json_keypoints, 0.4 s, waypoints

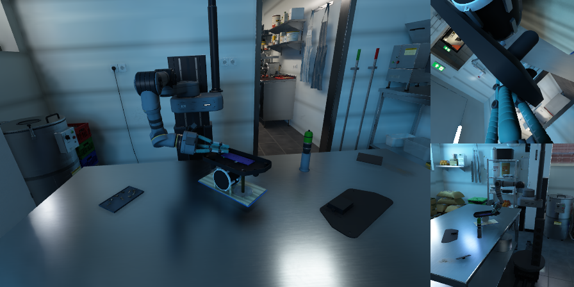R 439 178 139, 2 97 -24, 0 -24 -97, 10. Base. Camera 1294 107 512, -93 3 -37, 5 100 -5
{"arm": {"points": [436.4, 61.3, 167.4, 438.7, 181.4, 153.8, 438.5, 174.2, 124.3]}, "base": [0.0, 0.0, 0.000]}

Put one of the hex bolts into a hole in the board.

{"arm": {"points": [435.4, 57.0, 167.9, 437.7, 176.7, 152.3, 437.6, 170.1, 125.7]}, "base": [0.0, 0.2, 0.000]}
